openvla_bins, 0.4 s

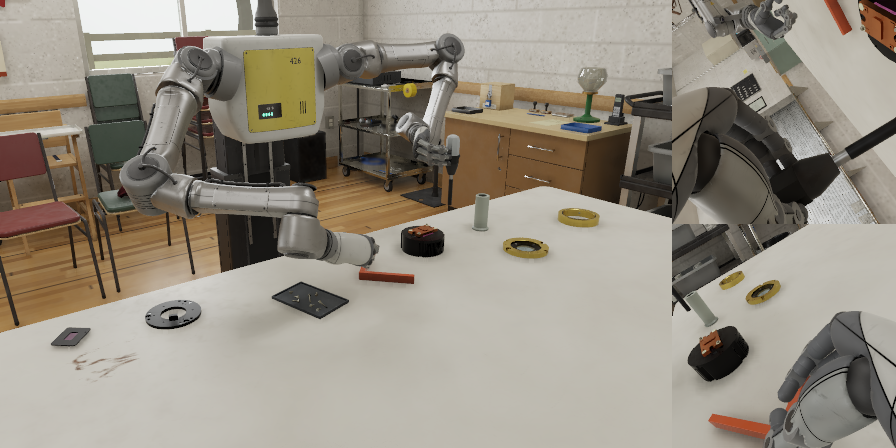R 47 63 1258, 5 21 98, 99 9 -7, 0, tips 18 39 123, 19 63 124, 7 47 80, -11 44 71. L 308 -179 1479, 74 33 -59, 67 -31 68, 27, tips 15 -27 134, 25 -71 135, 7 -71 135, -10 -70 131. Base. Camera 583, -2 -94 -35

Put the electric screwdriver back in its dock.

61 143 105 105 130 126 4 128 127 128 128 128 128 128 128 128 128 128 128 181 103 153 129 117 122 31 128 128 128 128 128 128 128 128 128 127 128 128 128 128 128
